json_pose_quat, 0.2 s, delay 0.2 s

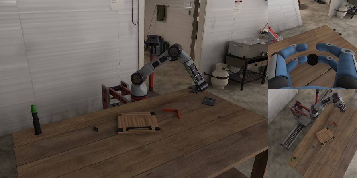R 580 449 43, -77 40 -49, 46 89 0, 19, tips 18 -19 129, 18 16 129, -18 21 130, -18 -21 130. Base. Camera 2023 -1037 881, -80 46 -38, 50 87 0
{"arm": {"position": [0.580, 0.449, 0.043], "rotation": [0.491, -0.205, -0.838, -0.120], "gripper": 0.019, "thumb": [0.018, -0.019, 0.129], "index": [0.018, 0.016, 0.129], "middle": [-0.018, 0.021, 0.130], "ring": [-0.018, -0.021, 0.130]}, "base": [0.000, 0.000, 0.000]}

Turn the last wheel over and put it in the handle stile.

{"arm": {"position": [0.593, 0.421, 0.041], "rotation": [0.304, -0.317, -0.892, -0.107], "index": [0.018, 0.017, 0.129], "middle": [-0.018, 0.017, 0.129], "ring": [-0.018, -0.017, 0.129]}}
